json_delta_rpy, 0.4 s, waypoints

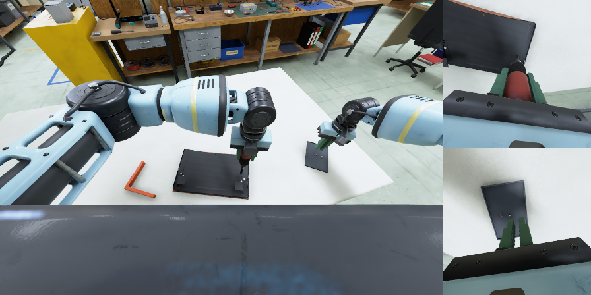R 514 -432 830, -2 7 -100, 28 96 6, 10. L 408 -82 929, -2 0 -100, -11 -99 0, 36. Base. Head 0 56. Camera 151 0 1365, 56 0 -83, 0 -100 0

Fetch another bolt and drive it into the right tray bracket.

{"right": {"position": {"x": 7.4, "y": -19.0, "z": -24.4}, "rotation": {"roll": -4.2, "pitch": -1.4, "yaw": 4.8}}, "left": {"position": {"x": -0.3, "y": -0.2, "z": 1.1}, "grip": 0.00}, "base": {"forward": -0.2, "left": 0.2, "turn_left": 0.0}}
